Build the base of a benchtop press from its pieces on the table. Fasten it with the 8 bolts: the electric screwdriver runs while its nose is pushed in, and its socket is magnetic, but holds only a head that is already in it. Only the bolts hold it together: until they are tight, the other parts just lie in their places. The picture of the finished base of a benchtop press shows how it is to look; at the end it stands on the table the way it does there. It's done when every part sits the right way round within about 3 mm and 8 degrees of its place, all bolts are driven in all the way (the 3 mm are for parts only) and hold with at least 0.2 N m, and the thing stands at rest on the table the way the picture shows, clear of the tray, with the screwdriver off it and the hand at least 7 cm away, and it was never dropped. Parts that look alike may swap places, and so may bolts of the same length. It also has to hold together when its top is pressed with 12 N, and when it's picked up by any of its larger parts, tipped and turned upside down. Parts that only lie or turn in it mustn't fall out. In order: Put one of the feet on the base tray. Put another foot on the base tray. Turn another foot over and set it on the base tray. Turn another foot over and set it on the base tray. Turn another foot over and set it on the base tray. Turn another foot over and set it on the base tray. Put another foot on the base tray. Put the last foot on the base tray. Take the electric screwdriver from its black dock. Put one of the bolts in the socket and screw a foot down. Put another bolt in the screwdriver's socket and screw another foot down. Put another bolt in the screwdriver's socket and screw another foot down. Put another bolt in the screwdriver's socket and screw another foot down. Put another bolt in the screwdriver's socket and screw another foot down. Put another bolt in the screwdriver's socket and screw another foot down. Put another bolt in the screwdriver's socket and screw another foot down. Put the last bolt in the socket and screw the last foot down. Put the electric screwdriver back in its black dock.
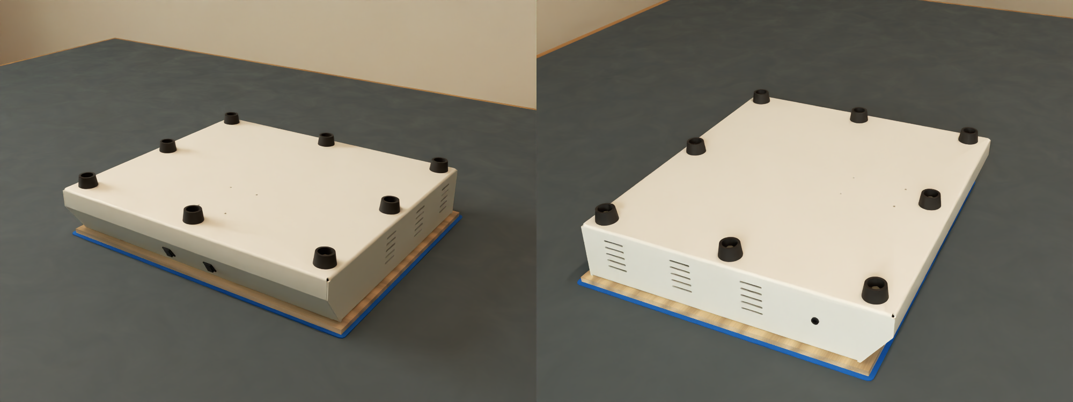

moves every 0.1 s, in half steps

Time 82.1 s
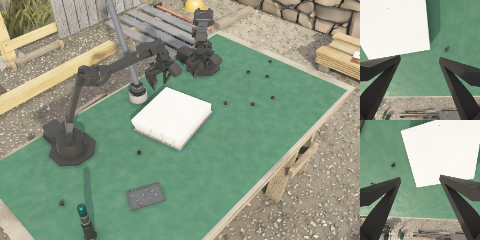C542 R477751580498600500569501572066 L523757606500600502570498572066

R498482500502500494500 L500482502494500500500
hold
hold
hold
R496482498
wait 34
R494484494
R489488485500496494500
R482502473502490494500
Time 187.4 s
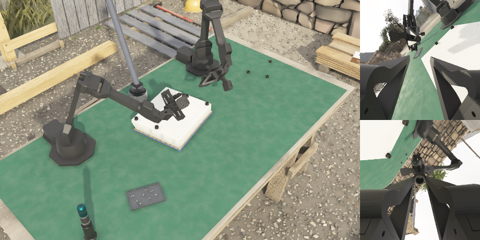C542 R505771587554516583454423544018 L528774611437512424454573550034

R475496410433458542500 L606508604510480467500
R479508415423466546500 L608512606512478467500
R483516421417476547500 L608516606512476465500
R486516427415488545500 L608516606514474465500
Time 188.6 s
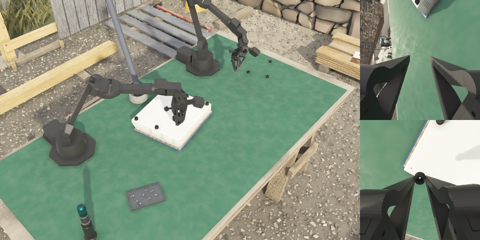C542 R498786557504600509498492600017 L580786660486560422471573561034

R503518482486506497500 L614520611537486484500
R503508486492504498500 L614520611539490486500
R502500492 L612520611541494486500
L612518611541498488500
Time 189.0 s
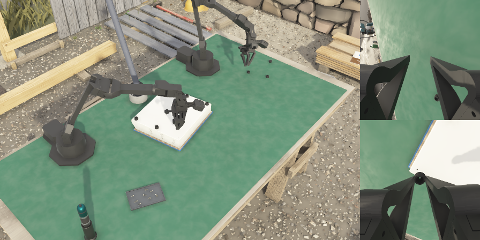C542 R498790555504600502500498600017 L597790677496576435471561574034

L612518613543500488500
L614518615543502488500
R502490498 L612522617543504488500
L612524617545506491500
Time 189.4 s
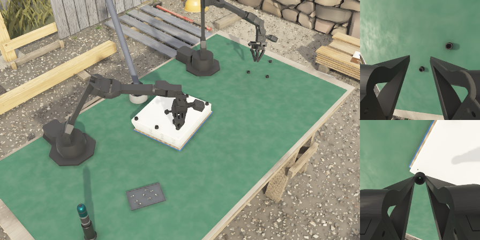C542 R498790554504600502500498600017 L613795694499589455475544586034

L614524617545506491500
L614526617545508491500
L612528615545508489500
L604530608543508488500
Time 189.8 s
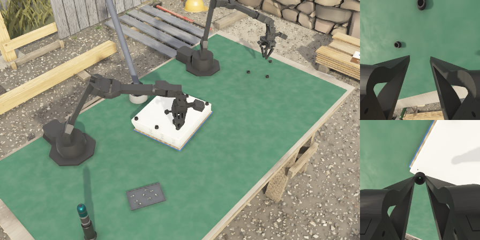C542 R498790554504600502500498600017 L629801712500597477481522596034

L593532597541508490500
L576532578533506492500
L555532559525504491500
L534528540516504493500
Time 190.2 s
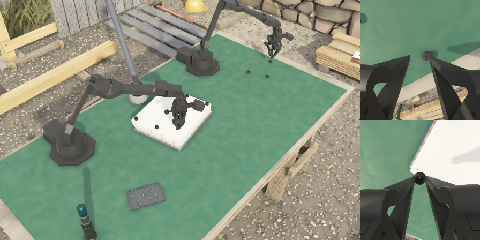C542 R498790554504600502500498600017 L640808724501600496486505599034

L517522525508502496500
L507512514
hold
hold
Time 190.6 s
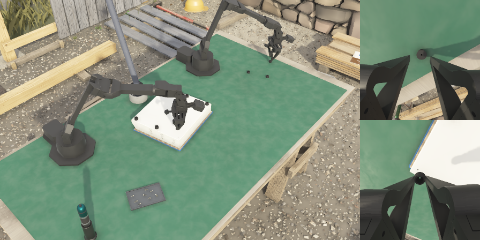C542 R498790554504600502500498600017 L641812726502600499487501599034

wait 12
L504494506
hold
R502492498 L504496506
R502498494 L504500506
R502506492 L504506506
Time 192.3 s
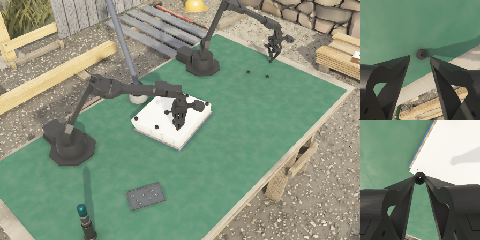C542 R498791554504600502500498600017 L641813727502600499487501599034

R503516490 L502514508
R503524490 L502520508
R505532490 L502522508
R505532490 L502518508
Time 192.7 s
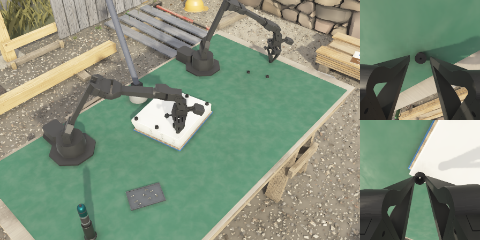C542 R498796554504600502501498600017 L641817727502600499487501599034

R503530490 L502512508
R503522490 L502504508500502498478
R503516490
R503510490
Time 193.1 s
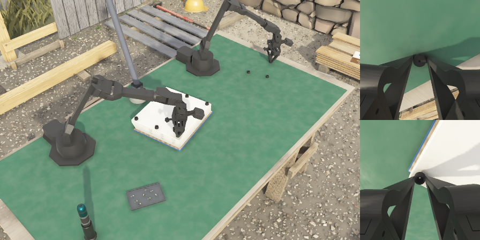C542 R498801553504600502500498600017 L641818727502600499488501599020

R502504492
R502498492500502498516 L504494504
R502494494
hold
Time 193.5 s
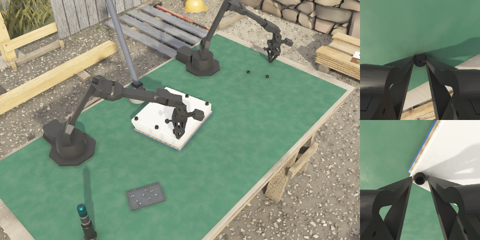C542 R498802553504600502500498600031 L641818727502600499488501599018

L504494504500498498490
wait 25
R504486494500502496500 L504492504
R508468494500502492500 L510478505500500494500
R512446497503500488500 L514460503501498490500
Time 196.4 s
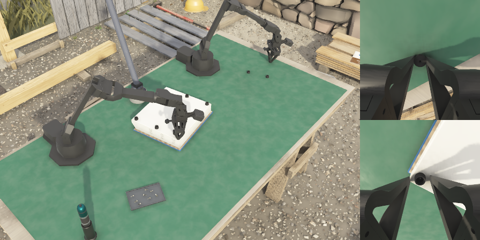C542 R498803553504600502501498600033 L641818727502600499488501599018

R514432497507498488500 L504446496498498492500
R514418499515496487500 L493432488492496494500
R512408503527494486500 L472424464484494495500
R508406506541490484500 L453426441476492497500
